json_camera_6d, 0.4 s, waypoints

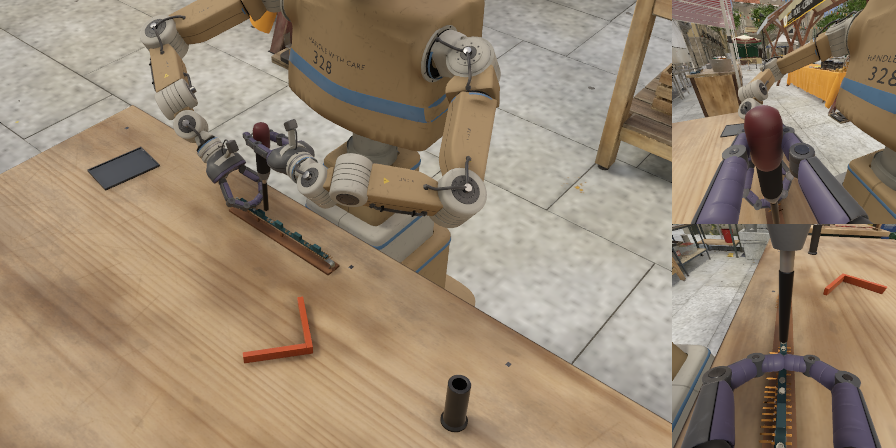R -171 -41 1724, 65 75 -10, -67 51 -54, 0, tips 0 -6 130, 0 5 130. L -142 -185 1597, -49 -49 72, 87 -34 35, 13, tips 0 -7 150, 0 -37 157. Base. Camera 1178, -1 -74 -67
{"right": {"position": [-0.171, -0.041, 1.724], "rotation": [0.358, -0.422, -0.833, -0.669, 0.506, -0.544], "gripper": 0.000, "thumb": [0.000, -0.006, 0.130], "index": [0.000, 0.005, 0.130]}, "left": {"position": [-0.142, -0.185, 1.597], "rotation": [-0.073, -0.802, -0.592, 0.871, -0.341, 0.353], "gripper": 0.013, "thumb": [0.000, -0.007, 0.150], "index": [0.000, -0.037, 0.157]}, "base": [0.000, 0.000, 0.000]}

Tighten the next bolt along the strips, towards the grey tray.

{"right": {"position": [-0.171, -0.041, 1.724], "rotation": [0.365, -0.424, -0.829, -0.669, 0.500, -0.550], "gripper": 0.000, "thumb": [0.000, -0.005, 0.128], "index": [0.000, 0.001, 0.128]}, "left": {"position": [-0.145, -0.187, 1.598], "rotation": [-0.082, -0.809, -0.582, 0.869, -0.344, 0.356], "gripper": 0.000, "thumb": [0.008, -0.057, 0.110], "index": [-0.008, 0.024, 0.141]}, "base": [0.000, 0.000, 0.001]}
